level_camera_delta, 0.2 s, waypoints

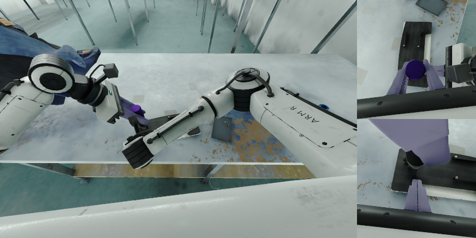R -131 494 250, -14 82 56, 97 0 24, 0. L -136 364 275, 45 86 23, 44 1 -90, 37. Base. Head -6 54. Camera 528, 0 81 59, 100 0 0

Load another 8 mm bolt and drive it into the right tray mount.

R500499499499499500501 L500507499499500500464 B500500501
